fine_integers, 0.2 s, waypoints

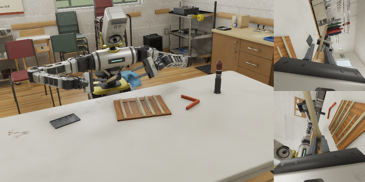R 354 -158 189, -1 99 -16, 47 -13 -87, 13. L 446 -7 240, 0 -98 -19, -47 -17 86, 32. Base. Camera 1743 -518 734, -85 34 -39, 39 92 -5
35429,-15795,18932,-16880,-4331,-3553,1349,44561,-707,23972,17273,-4308,3593,3249,0,0,0

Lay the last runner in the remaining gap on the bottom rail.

35647,-11560,20496,-15740,-4119,-3967,0,44330,-2701,25668,15564,-4105,4118,3249,-9,1,-2
